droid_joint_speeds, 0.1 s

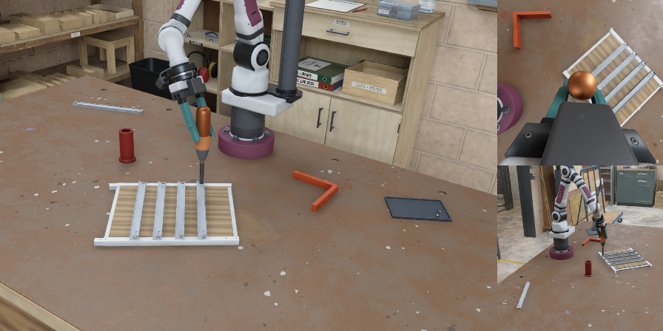R joints 14 12 132 26 55 -139, 291 47 157, 8 47 -88, 98 -18 -1, 37. Camera 1260 739 690, -77 -44 -46, -52 85 6

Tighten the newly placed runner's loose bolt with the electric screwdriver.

[0.00, 0.03, 0.01, 0.04, -0.04, -0.02, 1.00]
